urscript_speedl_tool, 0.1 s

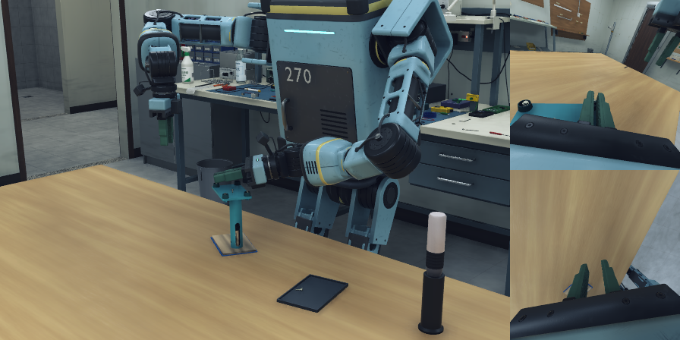R -249 419 1837, 0 100 0, 27 0 96, 24. L -99 484 1681, -98 20 1, 1 -1 100, 6. Base. Camera 650, 0 27 96, 100 1 0

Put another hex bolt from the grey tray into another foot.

speedl(in_tool([0.000, 0.000, 0.000, 0.00, 0.00, 0.00]), a=5) # right
rq_move(199) # right
speedl(in_tool([0.000, 0.003, 0.001, 0.00, 0.00, 0.00]), a=5) # left
rq_move(255) # left
set_base([0.000, 0.000, 0.00])
